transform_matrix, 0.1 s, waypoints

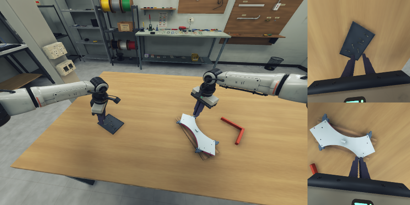R 560 -263 75, 1 -1 -100, 86 52 0, 6. L 533 315 52, -2 27 -96, -100 -7 0, 30. Base. Head 0 44. Camera 152 0 566, 72 0 -69, 0 -100 0
right matrix: -0.518 0.855 0.005 0.560 0.855 0.518 -0.006 -0.263 -0.008 0.001 -1.000 0.075; gripper: 0.006
left matrix: 0.067 -0.997 -0.023 0.533 -0.960 -0.071 0.270 0.315 -0.271 0.004 -0.963 0.052; gripper: 0.030
base: 0.000 0.000 0.000
head: -0.002 0.766

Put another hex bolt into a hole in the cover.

right matrix: -0.519 0.855 0.001 0.559 0.855 0.519 -0.003 -0.263 -0.003 -0.001 -1.000 0.076; gripper: 0.000
left matrix: 0.065 -0.998 -0.021 0.534 -0.958 -0.068 0.277 0.315 -0.278 0.002 -0.961 0.050
head: -0.004 0.773
